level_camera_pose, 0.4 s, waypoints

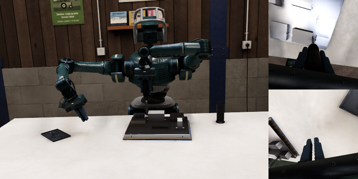R -279 439 1364, 42 90 10, -89 39 24, 8. L 47 327 1456, 0 100 0, -99 0 14, 33. Base. Camera 1279, -1 21 98, 100 5 0
R430610591542590510411539524008 L512582614500600500401500514033 B500500500

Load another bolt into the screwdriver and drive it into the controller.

R416614588522597505427513567009 L512581614500600500401500514015
